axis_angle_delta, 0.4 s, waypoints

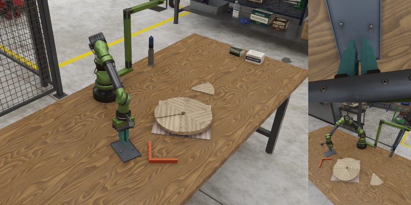R 407 -263 54, 6 -10 -99, -22 -97 9, 11. Camera 1272 -1065 1079, -53 63 -57, 76 65 2

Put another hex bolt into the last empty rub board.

position: 0.0 -2.8 -0.8; rotation: 0.02 -0.10 -0.99 19.4
